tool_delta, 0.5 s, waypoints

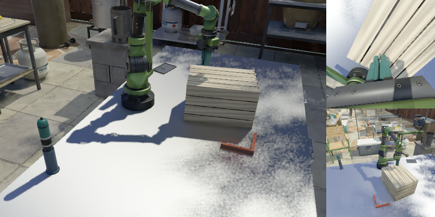R 212 503 1264, 0 100 0, 58 0 -81, 6. Camera 745, 2 51 86, 100 -3 0

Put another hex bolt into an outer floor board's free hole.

R412543512499499564494
